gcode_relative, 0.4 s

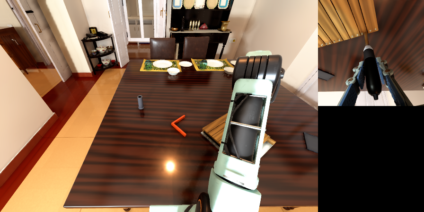R 636 -434 213, 26 -42 -87, 85 53 0, 29. Base. Camera 3 135 688, 76 -1 -66, -1 -100 0

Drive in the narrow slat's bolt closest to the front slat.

G91 G1 X0.2 Y0.3 Z-6.7 A0.0 B0.0 C0.0 S0.3
